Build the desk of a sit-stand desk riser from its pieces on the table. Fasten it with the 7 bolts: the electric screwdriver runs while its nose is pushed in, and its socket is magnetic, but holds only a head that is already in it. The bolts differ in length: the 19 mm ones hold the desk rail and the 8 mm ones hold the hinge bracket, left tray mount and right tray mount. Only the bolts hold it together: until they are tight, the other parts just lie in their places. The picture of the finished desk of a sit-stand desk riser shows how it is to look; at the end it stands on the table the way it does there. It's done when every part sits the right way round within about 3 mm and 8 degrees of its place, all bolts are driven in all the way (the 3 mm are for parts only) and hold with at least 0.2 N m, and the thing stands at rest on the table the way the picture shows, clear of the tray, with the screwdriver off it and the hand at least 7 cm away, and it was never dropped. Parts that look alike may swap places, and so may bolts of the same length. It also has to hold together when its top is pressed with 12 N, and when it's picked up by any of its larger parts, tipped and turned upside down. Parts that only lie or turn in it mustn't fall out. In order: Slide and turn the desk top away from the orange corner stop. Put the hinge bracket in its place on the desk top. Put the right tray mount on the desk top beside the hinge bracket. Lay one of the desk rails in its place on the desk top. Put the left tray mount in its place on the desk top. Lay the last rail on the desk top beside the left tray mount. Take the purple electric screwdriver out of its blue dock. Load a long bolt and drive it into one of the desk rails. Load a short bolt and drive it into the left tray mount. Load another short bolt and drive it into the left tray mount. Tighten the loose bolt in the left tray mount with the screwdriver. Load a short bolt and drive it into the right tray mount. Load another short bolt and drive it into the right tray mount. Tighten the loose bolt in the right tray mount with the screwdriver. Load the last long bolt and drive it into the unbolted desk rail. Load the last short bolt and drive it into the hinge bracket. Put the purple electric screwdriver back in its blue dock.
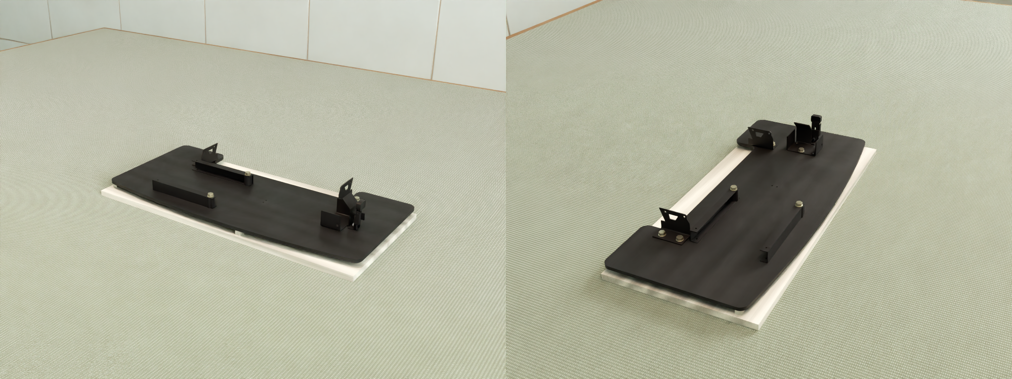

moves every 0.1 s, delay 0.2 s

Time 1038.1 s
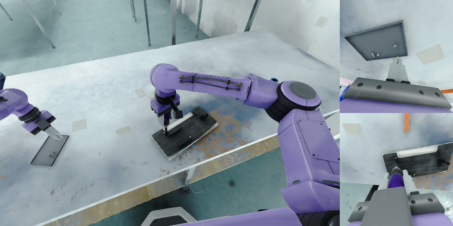C552 R498620344498600502578500562037e579569320 L378648337534592482549499587002e380566272

hold
hold
hold
hold
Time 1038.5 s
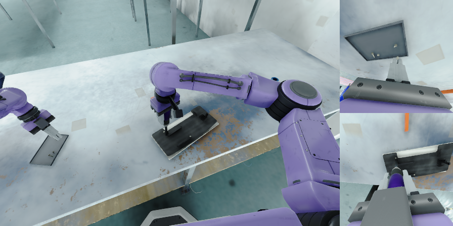C552 R498620344499600503578500562037e579568320 L378647337534592482549499587002e380565272

hold
hold
hold
R500504500
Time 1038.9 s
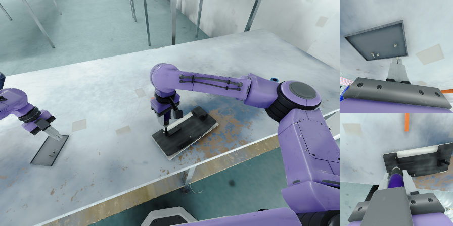C552 R498620344499600502578500563037e579569320 L378648337534592482549499587002e380565273

hold
hold
R500505500
hold
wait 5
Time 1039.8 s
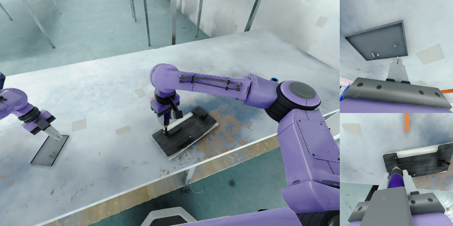C552 R498621344499600503578500562037e579569320 L378648337533592482549499587002e380565273

hold
hold
hold
hold
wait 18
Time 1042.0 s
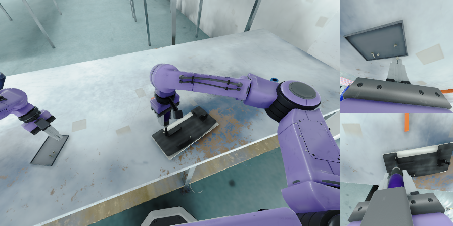C552 R498621344499600503578499562037e579569320 L378648337534592482549499587002e380565273

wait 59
L501496500
L502488500499499500500
L507482499497493498500
L517482498494483496500
L526486498490473494500
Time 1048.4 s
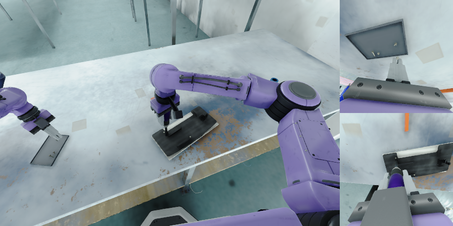C552 R498621344499600503578499562037e579569320 L378647337533593482549499587002e380565272

L533492497488466492500
L535495497486463491500
L536496497486461490500
R500502500 L536497497485460490500
